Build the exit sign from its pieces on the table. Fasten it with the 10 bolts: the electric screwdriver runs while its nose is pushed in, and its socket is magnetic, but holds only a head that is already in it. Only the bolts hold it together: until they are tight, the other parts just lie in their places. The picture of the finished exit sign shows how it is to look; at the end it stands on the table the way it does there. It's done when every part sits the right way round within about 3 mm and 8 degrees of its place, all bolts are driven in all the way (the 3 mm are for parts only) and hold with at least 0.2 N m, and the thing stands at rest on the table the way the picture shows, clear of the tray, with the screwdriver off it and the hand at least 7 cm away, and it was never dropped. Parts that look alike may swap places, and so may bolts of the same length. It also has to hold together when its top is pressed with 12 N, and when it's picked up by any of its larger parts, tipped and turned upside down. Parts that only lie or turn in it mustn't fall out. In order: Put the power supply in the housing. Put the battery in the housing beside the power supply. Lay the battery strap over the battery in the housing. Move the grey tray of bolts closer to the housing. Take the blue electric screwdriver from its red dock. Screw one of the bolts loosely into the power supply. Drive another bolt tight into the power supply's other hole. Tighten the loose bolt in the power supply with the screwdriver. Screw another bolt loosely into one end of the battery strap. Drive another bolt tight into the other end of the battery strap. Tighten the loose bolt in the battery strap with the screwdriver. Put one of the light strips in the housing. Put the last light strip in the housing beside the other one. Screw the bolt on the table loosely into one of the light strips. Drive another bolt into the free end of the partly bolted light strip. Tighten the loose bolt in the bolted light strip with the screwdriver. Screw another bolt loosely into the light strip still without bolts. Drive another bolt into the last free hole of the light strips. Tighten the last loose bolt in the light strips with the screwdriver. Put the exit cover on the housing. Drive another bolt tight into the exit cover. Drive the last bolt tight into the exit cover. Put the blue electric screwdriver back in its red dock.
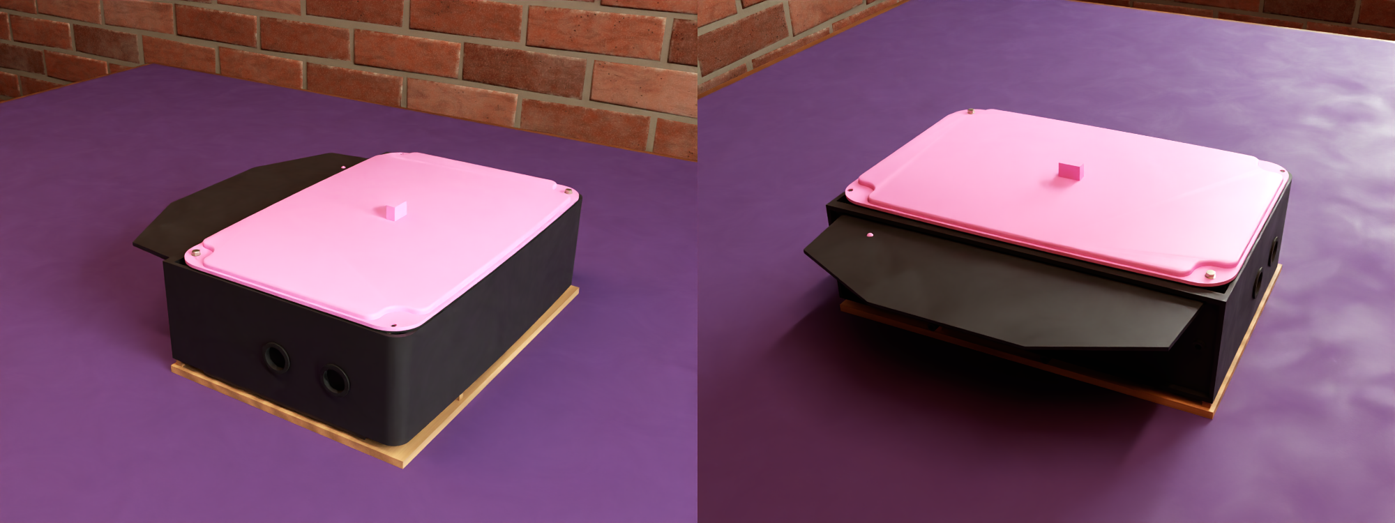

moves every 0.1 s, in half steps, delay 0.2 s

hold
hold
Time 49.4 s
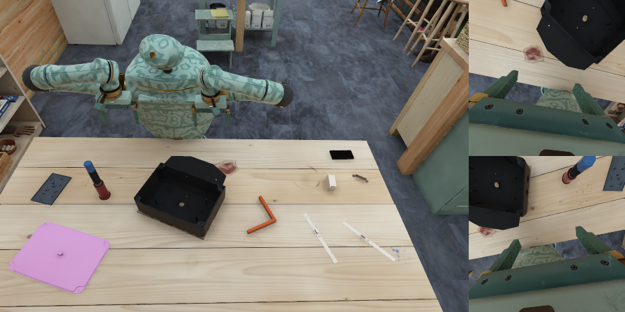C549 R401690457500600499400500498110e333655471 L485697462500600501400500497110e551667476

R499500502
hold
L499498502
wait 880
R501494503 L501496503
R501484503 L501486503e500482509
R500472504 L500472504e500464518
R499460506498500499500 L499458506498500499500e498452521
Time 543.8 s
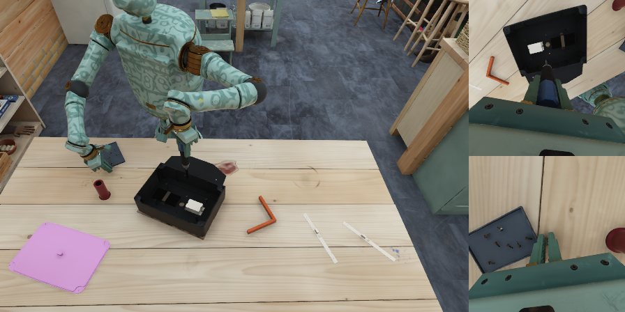C549 R367770459531594512532501405008e331705522 L463695423500600501433499575027e523653462

R500504500500500500493
hold
hold
hold
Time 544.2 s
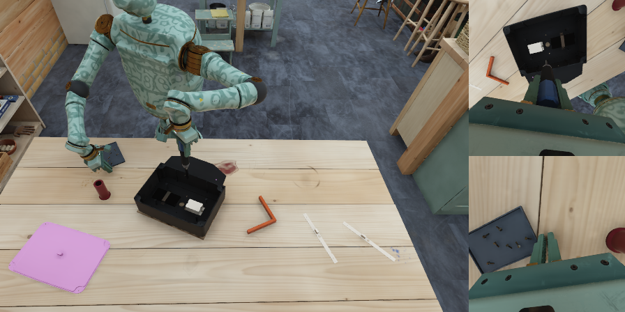C549 R367770459531594511532501405002e331705522 L463695423500600501433499575027e523653462

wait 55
R501496503
R501484503500504500500
R504472502505520498500
R509466504512548495500
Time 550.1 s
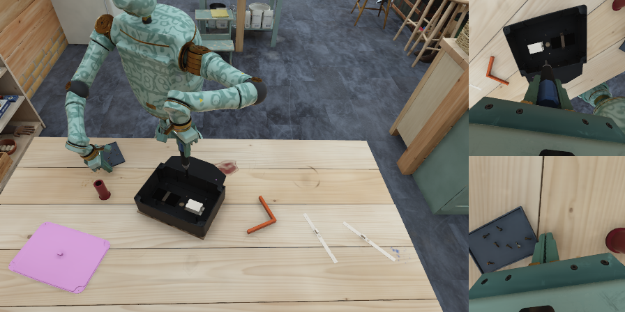C549 R367768459532594511529501404002e330705522 L463695423500600501433499575027e523653462

R512470504517568493500
R514476503521574493500
R516480503524574492500
R516478503525574490500
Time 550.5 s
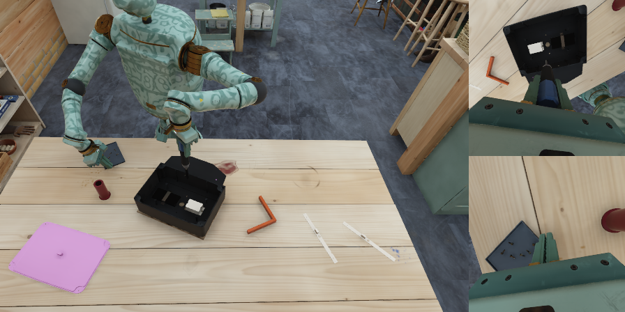C549 R370762460540591505480514403002e326704525 L463695423500600501433499575027e523653462

R513478504527572486500
R513480504529572486500
R513480504531570486500
R515480505532570485500
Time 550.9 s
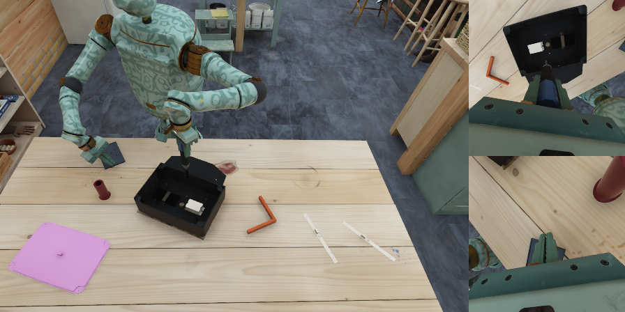C549 R373757461550587498435536433002e321704528 L463695423500600501433499575027e523653462

R515480505533570483500 L488496507500508500500
R515480505536568482500 L465492521500520500500
R513480504538566481500 L439490534500532500500
R512480504538564481500 L416492543500544500500
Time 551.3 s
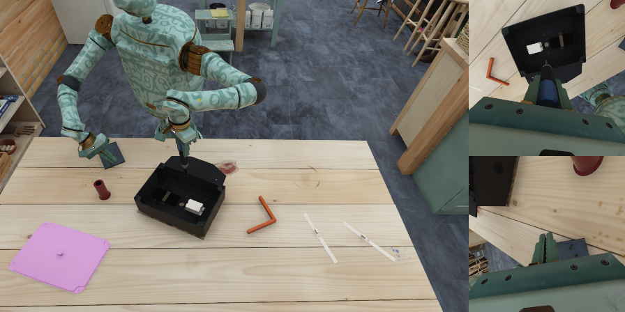C549 R376753462557582492419554478002e318704532 L459695425500600501439499579027e521653461

R513480504539564479500 L405494549500550500500
R514480503540564477500 L404490551499550502500
R514480503543562476500 L406486552499550502500
R513480504544558475500 L407486552499552502500
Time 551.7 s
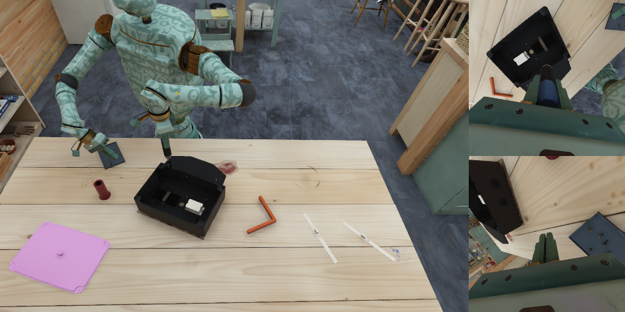C549 R380748462565575485436564541002e315704535 L437693436500600500475500597027e509650453

R512478504546558474500 L406488552500552500500
R512478504547556472500 L404488551500552500500
R512478504549554473500 L404488551499552502500
R516480503550554471500 L406488550499550502500
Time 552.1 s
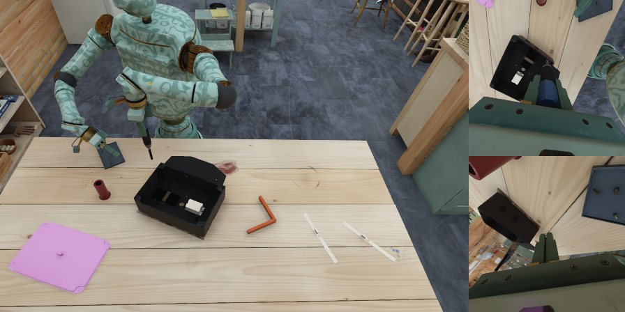C549 R383744462572567480476551583002e312703538 L416691448500600500515500599027e490646446

R516478503550552471500 L406490550497550501500
R515478505551550469500 L405492549497550501500
R512480504545542471500 L414494544499546502500
R509486504536532477500 L433494536500536500500
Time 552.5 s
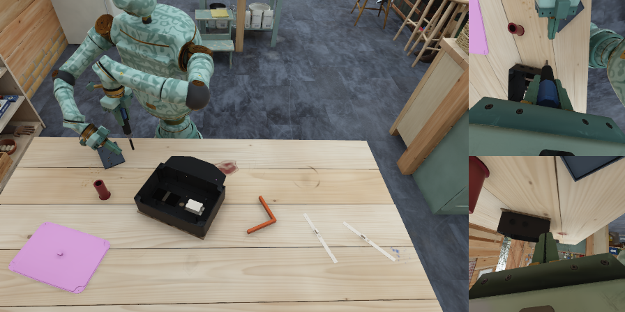C549 R386739463577558475520516597002e310702540 L395689459500600499551501586027e468645443

R505490503522520486500 L461494521500522500500
R504494502510508494500 L485494508
L497496501
L500498500499500502500
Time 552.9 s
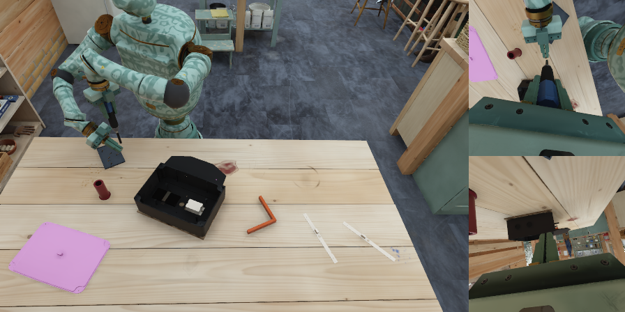C549 R387738463579555473533500595002e309702541 L388689463500600499562501578027e457645444

hold
hold
hold
hold
hold
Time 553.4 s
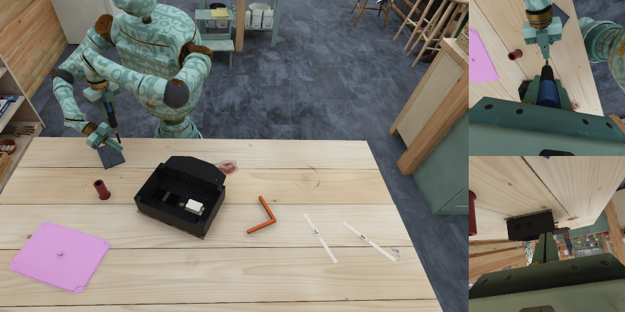C549 R387738463579555473532500595002e309702541 L388689463499600499562502578027e457645444

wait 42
L500502500
L500512500
L500522500
L500528500
L500524500
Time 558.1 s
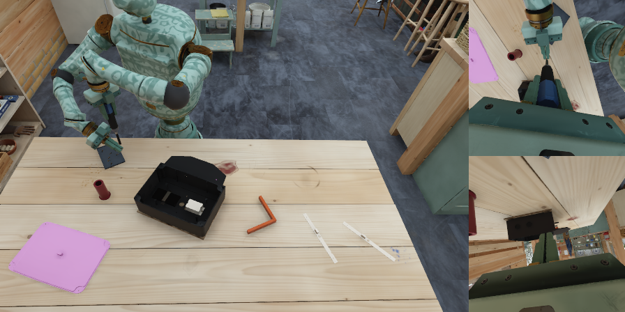C549 R387738463579555473532500595002e309702541 L387692463499600499562502578027e457648444

L500516500
L500508500
L502506501
L502502501500510500500
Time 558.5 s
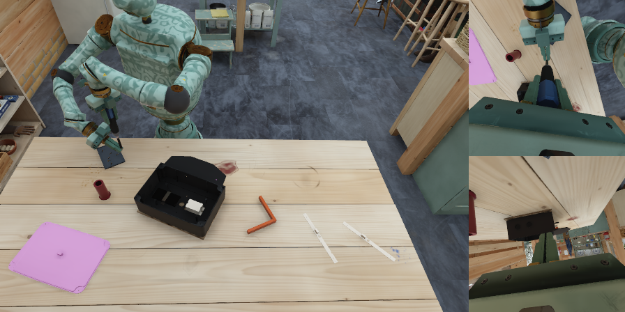C549 R387738463579555473532500595002e309702541 L387697463499600498562502578027e457651443

L500500500500526500500
L500500500500536500500
L499500502500538500500e496524498
L499500502500538500500
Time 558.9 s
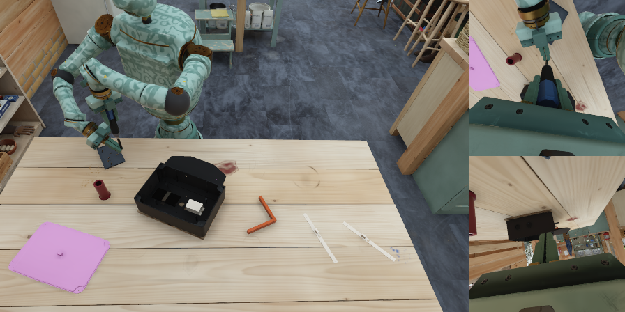C549 R387738463579555473532500595002e309702541 L387697463499600499574502567027e457653443

L500500500500538500500
L500500500500538500500
L500500500500538500500
L500500500500518500500
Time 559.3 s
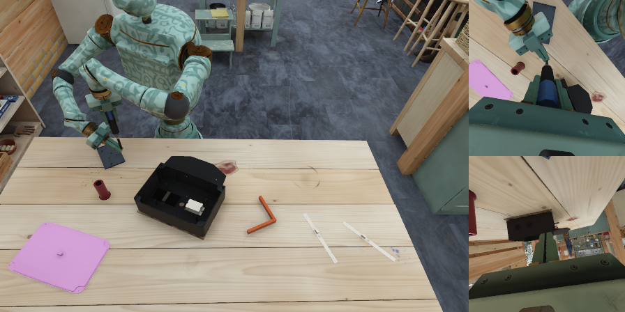C549 R387738463579555473532500595002e309702541 L387697463499600499590501543027e456657443

L501500503499486502500
L501500503499468502500
L501500503500462500500
L499500502500460500500
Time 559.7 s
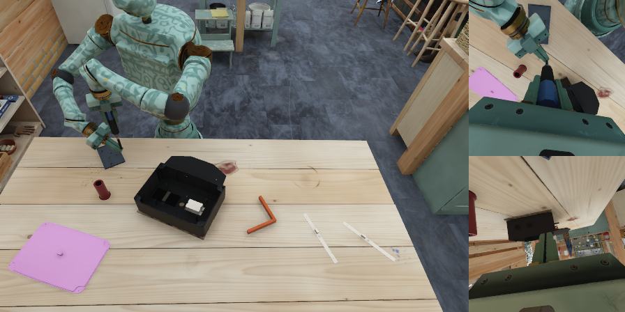C549 R387738463579555473532500595002e309702541 L387697463499600499587502549027e457657443

L499500502500460500500e500490500
L501500503500462500500
L501500503499462502500
L501500503499460502500
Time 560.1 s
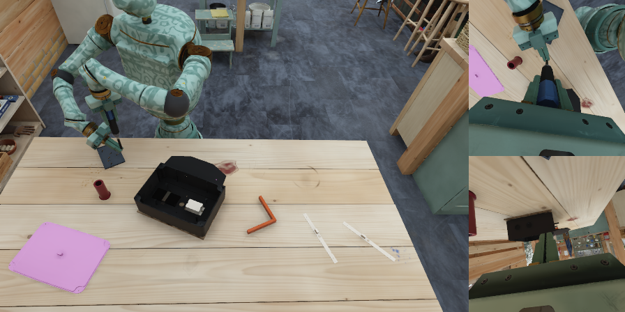C549 R387738463579555473532500595002e308703541 L387697463499600499569501572027e457653443

L501500503500462500500
L499500502500462500500
L499500502500462500500
L499500502500462500500
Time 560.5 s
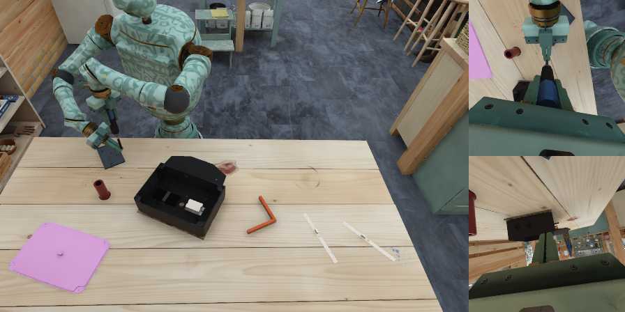C549 R387738463579555473532500595002e308702541 L387697463500600498545502590027e457649444

L499500502500462500500
L499500502500462500500e499492502
L499500502500462500500
L499500502500472500500
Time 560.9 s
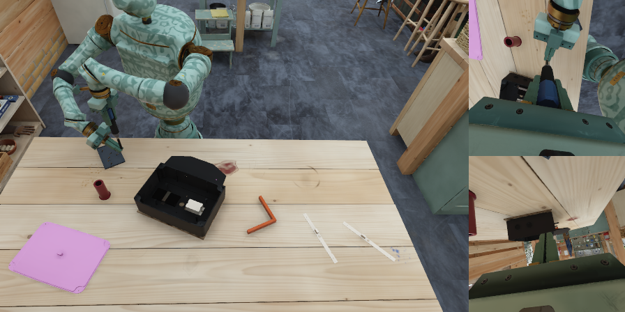C549 R387738463579555473532500595002e309702541 L387698462501600498516501599027e457646444

hold
hold
L502498501
hold
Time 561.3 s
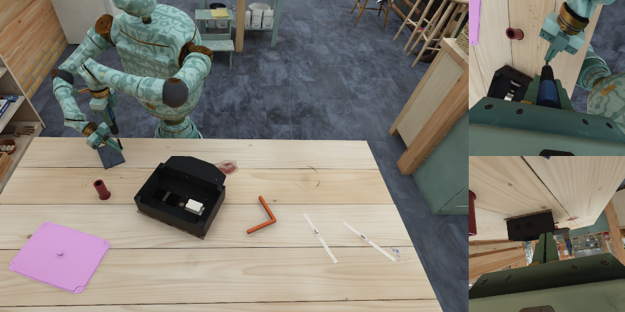C549 R387738463579555473532500595002e309702541 L387698462501600499508501600027e456645444

hold
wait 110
R500498500500500500514
R500498500500500500507
hold
